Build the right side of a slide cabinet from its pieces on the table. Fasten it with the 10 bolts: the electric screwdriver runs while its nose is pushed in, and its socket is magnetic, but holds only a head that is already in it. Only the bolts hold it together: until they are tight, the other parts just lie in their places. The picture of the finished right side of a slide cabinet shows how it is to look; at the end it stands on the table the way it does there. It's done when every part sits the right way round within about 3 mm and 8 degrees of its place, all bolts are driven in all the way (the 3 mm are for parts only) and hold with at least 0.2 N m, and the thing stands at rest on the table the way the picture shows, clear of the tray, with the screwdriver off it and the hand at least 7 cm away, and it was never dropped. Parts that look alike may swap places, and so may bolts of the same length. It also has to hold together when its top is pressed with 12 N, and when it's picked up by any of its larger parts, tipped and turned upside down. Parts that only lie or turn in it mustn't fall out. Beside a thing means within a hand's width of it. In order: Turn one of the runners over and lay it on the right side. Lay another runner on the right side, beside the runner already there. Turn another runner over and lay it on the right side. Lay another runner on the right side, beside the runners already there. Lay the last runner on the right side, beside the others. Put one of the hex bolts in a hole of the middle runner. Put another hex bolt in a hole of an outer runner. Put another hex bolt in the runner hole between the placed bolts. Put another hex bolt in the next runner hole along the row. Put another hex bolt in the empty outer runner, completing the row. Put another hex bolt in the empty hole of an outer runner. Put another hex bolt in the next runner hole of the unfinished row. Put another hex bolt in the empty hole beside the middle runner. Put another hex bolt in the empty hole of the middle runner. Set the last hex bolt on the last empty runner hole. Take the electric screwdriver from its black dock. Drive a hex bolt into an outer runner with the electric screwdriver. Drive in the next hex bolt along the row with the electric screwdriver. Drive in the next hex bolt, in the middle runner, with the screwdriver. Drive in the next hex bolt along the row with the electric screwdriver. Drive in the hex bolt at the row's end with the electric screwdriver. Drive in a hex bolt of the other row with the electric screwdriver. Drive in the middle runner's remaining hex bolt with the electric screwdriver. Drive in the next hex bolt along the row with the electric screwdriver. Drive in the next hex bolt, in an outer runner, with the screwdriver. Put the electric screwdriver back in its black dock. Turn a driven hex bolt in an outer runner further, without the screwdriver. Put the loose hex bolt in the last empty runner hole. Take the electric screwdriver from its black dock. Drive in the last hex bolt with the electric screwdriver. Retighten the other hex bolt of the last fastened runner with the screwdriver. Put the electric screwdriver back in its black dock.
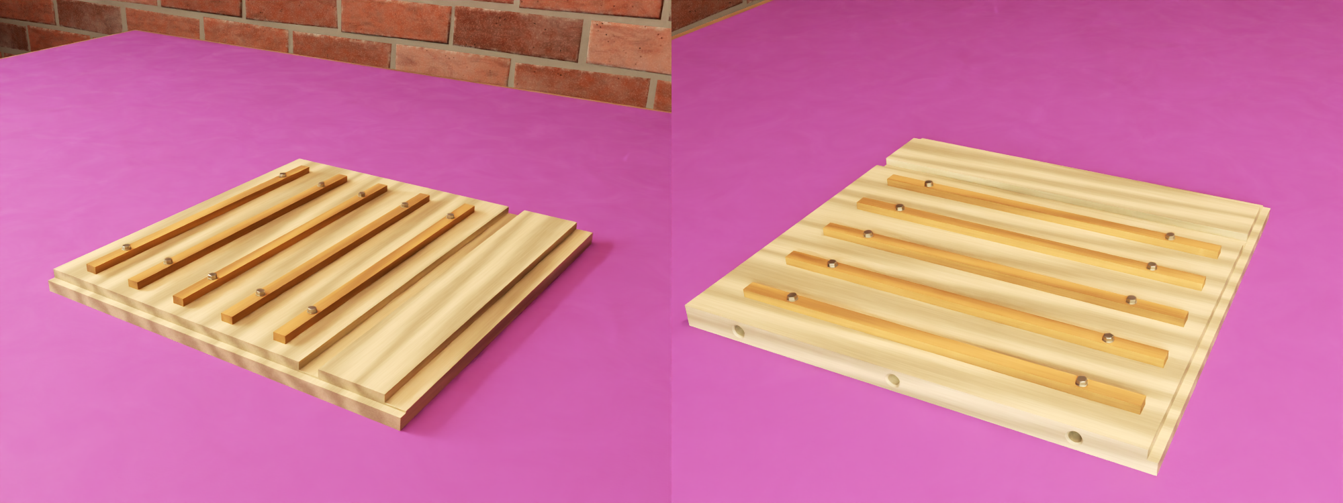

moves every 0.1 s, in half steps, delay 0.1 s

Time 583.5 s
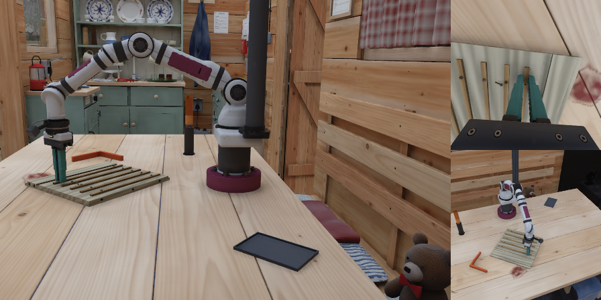C512 R380590544500600499416501554009

hold
hold
hold
hold
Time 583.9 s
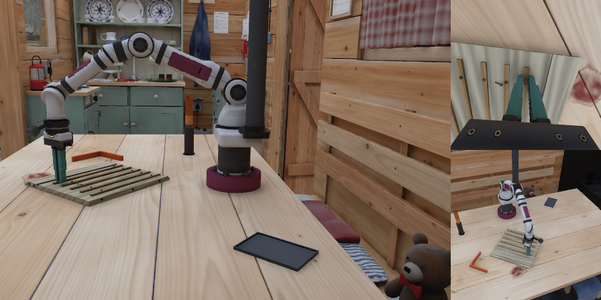C512 R380590544500600499416501554009

hold
hold
hold
hold
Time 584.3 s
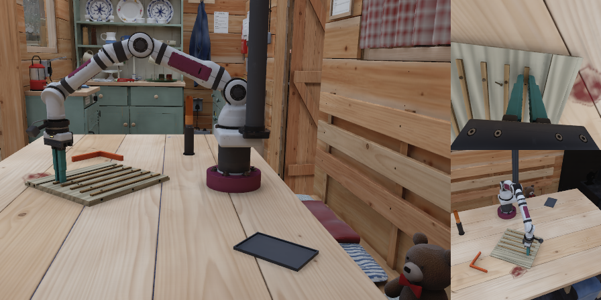C512 R380590544500600499416501554009

hold
hold
hold
hold
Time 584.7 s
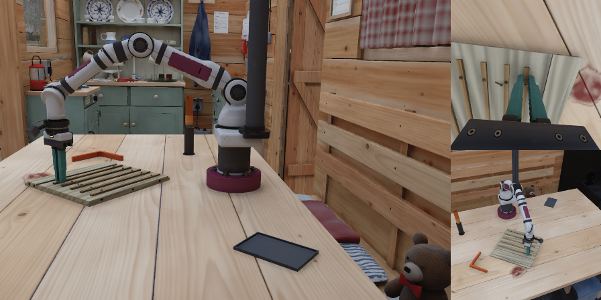C512 R380590544500600499416501554009

R499502498
hold
hold
hold
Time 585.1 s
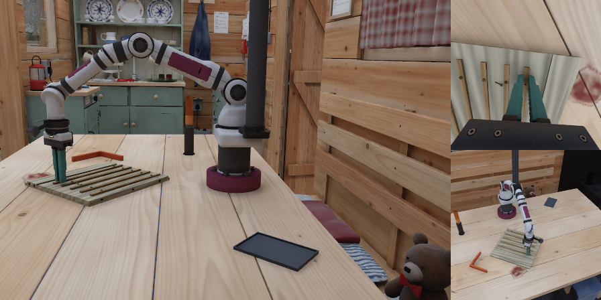C512 R380590544500600499416501554009

hold
hold
hold
hold
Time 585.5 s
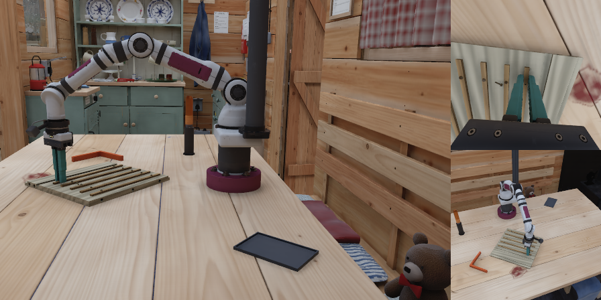C512 R380590544500600499416501554009

hold
hold
hold
hold
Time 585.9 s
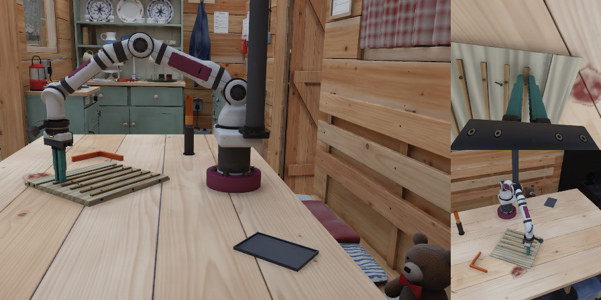C512 R380590544500600499416501554009

hold
R497502499
R498502501
hold
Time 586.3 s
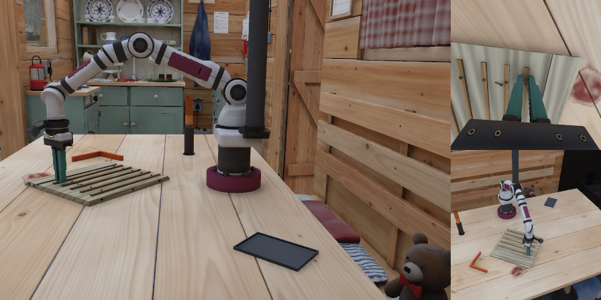C512 R380590544501600499416501554009

R496502502
hold
hold
R495500504
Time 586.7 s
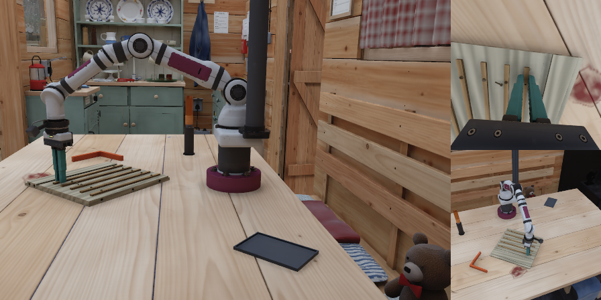C512 R380590544501600499416501554009

hold
hold
hold
hold
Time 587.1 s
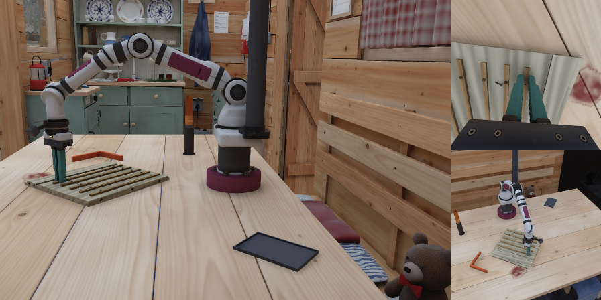C512 R380590544501600499416501554009

hold
hold
hold
hold
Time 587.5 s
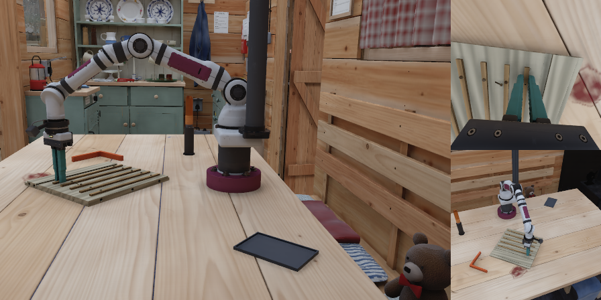C512 R380590544501600499416501554009

hold
hold
hold
hold
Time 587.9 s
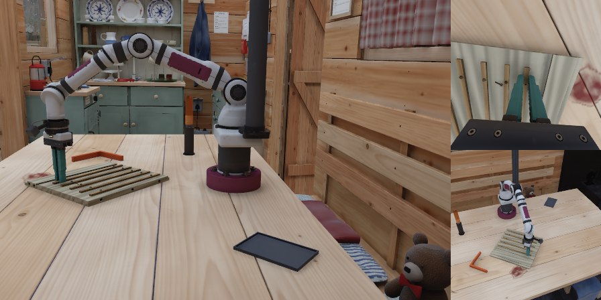C512 R380590544500600499416501554009

hold
hold
hold
hold
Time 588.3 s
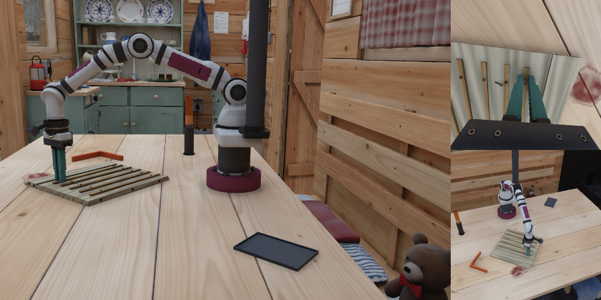C512 R380590544501600499416501554009

hold
hold
hold
hold
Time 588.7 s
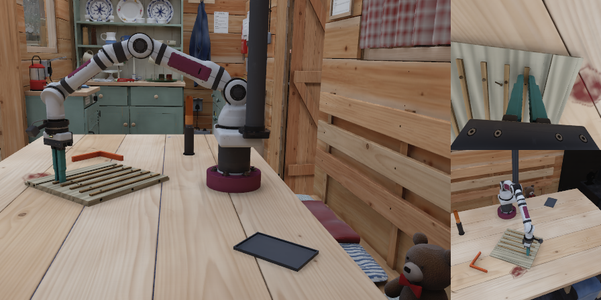C512 R380590544500600499416501554009

hold
hold
hold
hold
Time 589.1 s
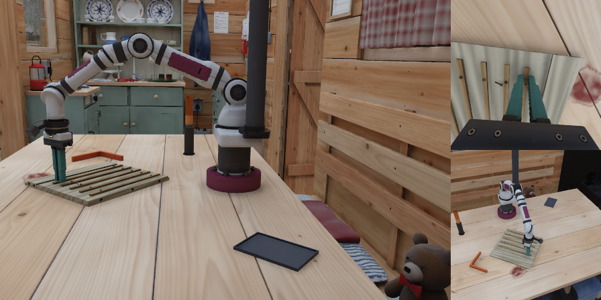C512 R380590544500600499416501554009

hold
hold
hold
hold
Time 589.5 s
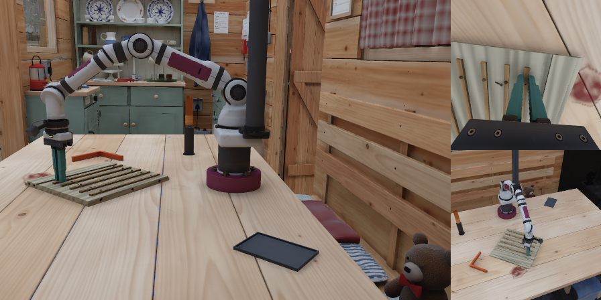C512 R380590544500600499416501554009

hold
hold
hold
hold
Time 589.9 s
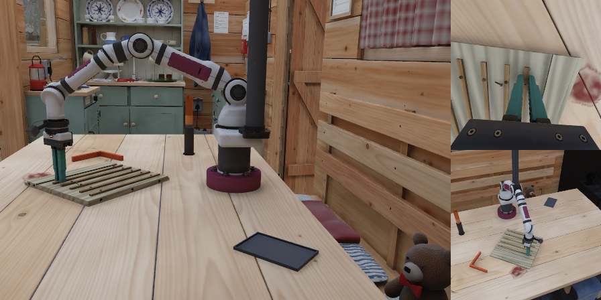C512 R380590544500600499416501554009

hold
hold
hold
hold
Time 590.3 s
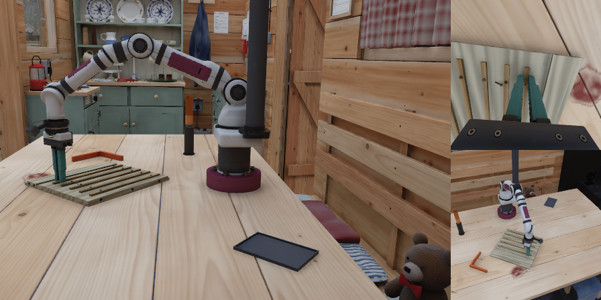C512 R380590544500600499416501554009

hold
hold
hold
hold
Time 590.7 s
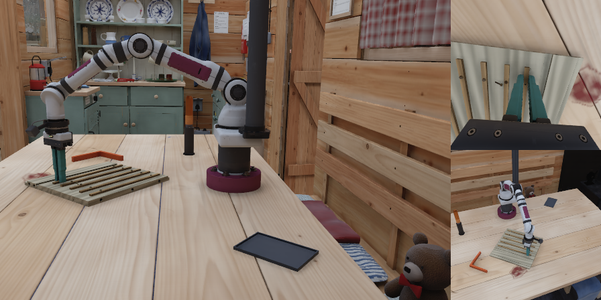C512 R380590544500600499416501554009

hold
hold
hold
hold
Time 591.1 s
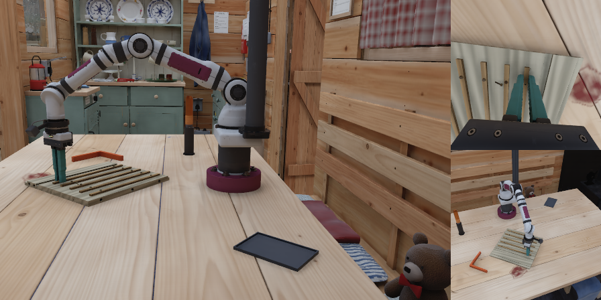C512 R380590544500600499416501554009

hold
hold
hold
hold
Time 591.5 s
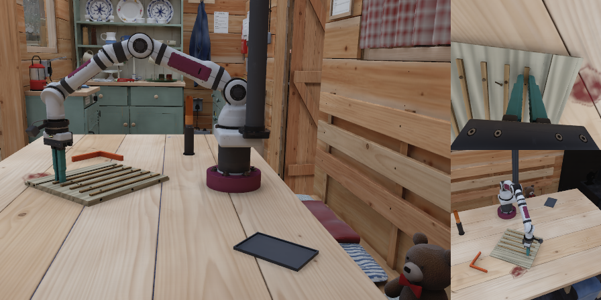C512 R380590544500600499416501554009

hold
hold
hold
hold
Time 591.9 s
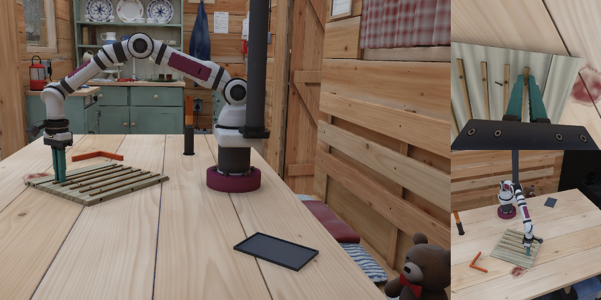C512 R380590544500600499416501554009

hold
hold
hold
hold
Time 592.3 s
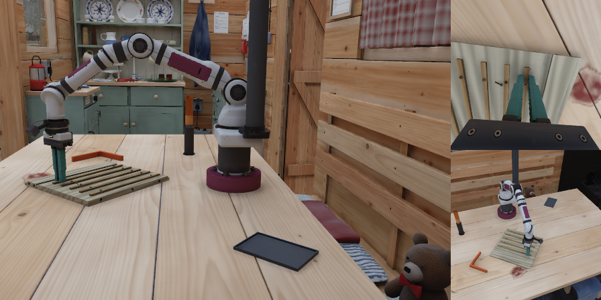C512 R380590544500600499416501554009

hold
hold
hold
hold
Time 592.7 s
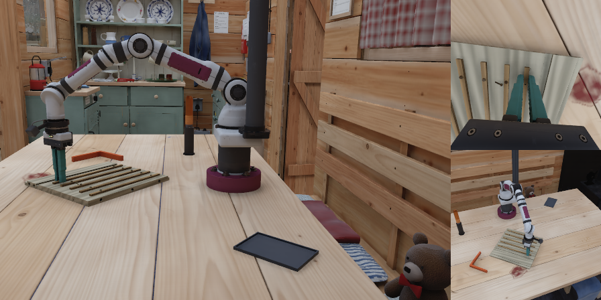C512 R380590544500600499416501554009

hold
R498500501501500502515
R498500501501500502509
hold
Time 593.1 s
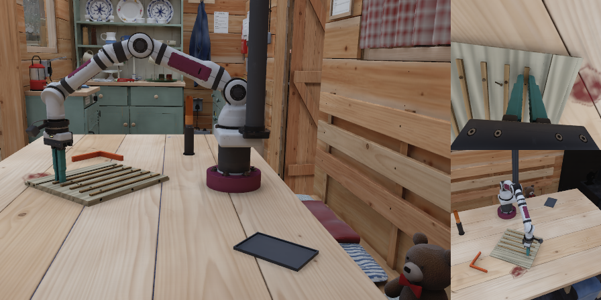C512 R380590544500600499416501554011

R500502500
hold
R500498500
R500492500
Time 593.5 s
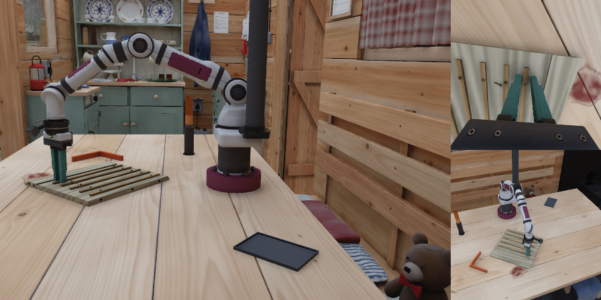C512 R379590544500600499416500554018

R503484501
R505478506500500500503
R515476519
R526478537
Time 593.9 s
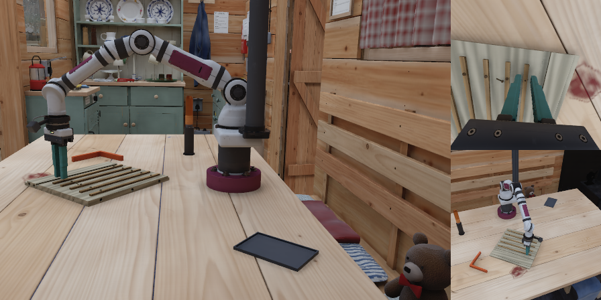C512 R380587545499600499416500554020

R539484557500500500495
R548494572
R554498581501500497500
R556498584
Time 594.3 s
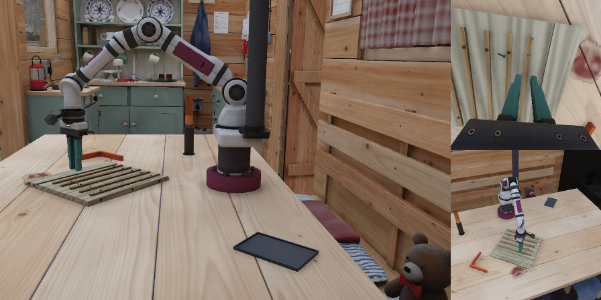C512 R389584558499600499416500554016

R557498586
R557498586
R554500581
R552502575
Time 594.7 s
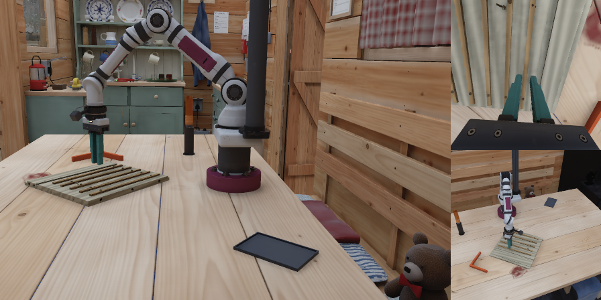C512 R400583575499600498416500554016

R540504563
R528506547
R517506527
R508506512
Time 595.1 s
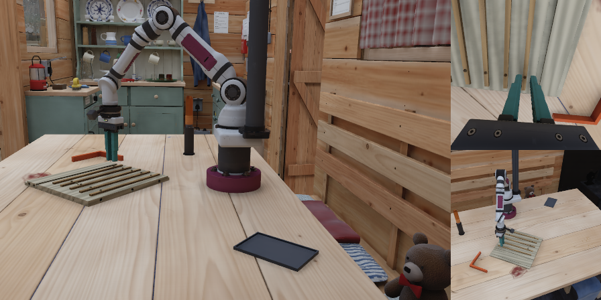C512 R407584587499600498416500554016

hold
hold
R500502500
hold
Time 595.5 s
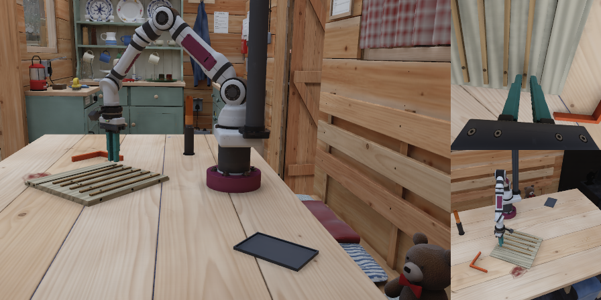C512 R408585587500600499416500554016

hold
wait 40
R500500500500500500496
R500500500500502500500
R500500500500506500500
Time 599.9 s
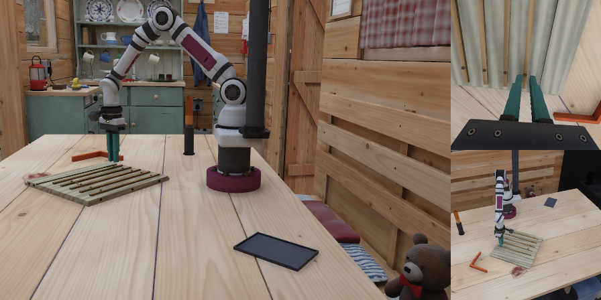C512 R408585587500600499416500554012

R499502498500514500500
R499504498500520500500
R500506500500526500500
R502506499500530500500
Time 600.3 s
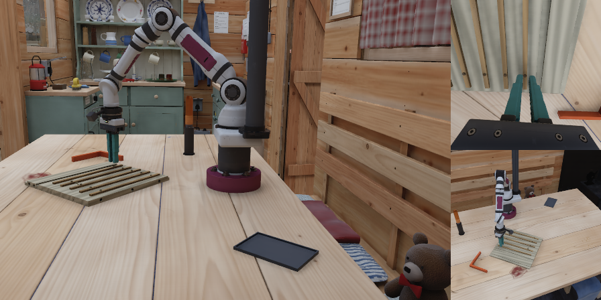C512 R408586587500600499424500565012

R502506499500530500500
R499506498500528500500
R500508500500522500500
R502508499500514500500
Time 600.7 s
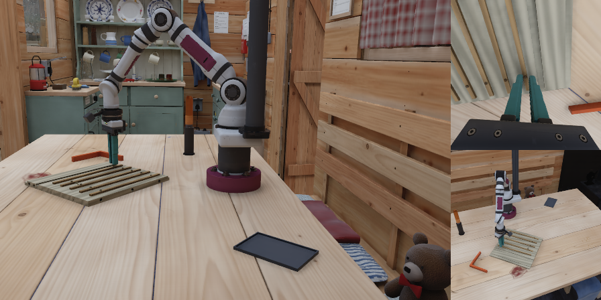C512 R408587587500600499437500578012

R502508499500508500500
R500506500
hold
R498502501
